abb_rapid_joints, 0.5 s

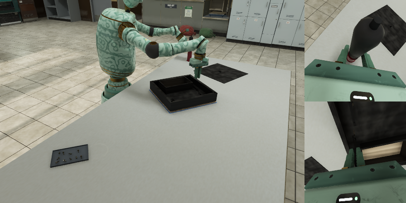R joints 81 67 -63 80 120 -117 -55, 529 -493 872, 0 0 -100, -97 -26 0, 9. L joints 72 35 -62 100 59 -76 61, 661 120 879, 68 -26 -68, -35 -94 0, 38. Torso joints 224. Base. Camera 85 -1697 1407, 11 86 -50, 99 -13 0
T_ROB_R: MoveAbsJ [81.3,67.2,-63.1,80.5,120.1,-117.1,-54.8], vmax, fine, tool0;
T_ROB_R: g_MoveTo 8.8;
T_ROB_L: MoveAbsJ [71.6,34.5,-61.9,100.5,58.7,-76.3,61.3], vmax, fine, tool0;
T_ROB_L: g_MoveTo 37.7;
Set_torso [224.4];
Set_base [0.0,0.0,0.0];

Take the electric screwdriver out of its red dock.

T_ROB_R: MoveAbsJ [81.3,67.4,-63.1,80.7,120.1,-117.1,-54.8], vmax, fine, tool0;
T_ROB_R: g_MoveTo 9.4;
T_ROB_L: MoveAbsJ [72.6,34.6,-61.5,101.3,60.2,-77.9,61.9], vmax, fine, tool0;
T_ROB_L: g_MoveTo 0.0;
